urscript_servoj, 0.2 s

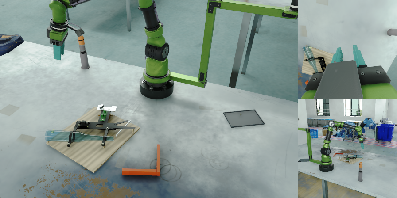R joints 8 14 -49 97 -16 73 -11, 252 -346 243, 2 -23 -97, -93 -37 6, 33. Camera 1054 430 787, -73 -33 -60, -41 91 0
servoj([0.1473, 0.2415, -0.8611, 1.6890, -0.2720, 1.2802, -0.1844])
rq_move(164)

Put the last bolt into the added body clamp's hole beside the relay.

servoj([0.0643, 0.2543, -0.8128, 1.6808, -0.2936, 1.2991, -0.1343])
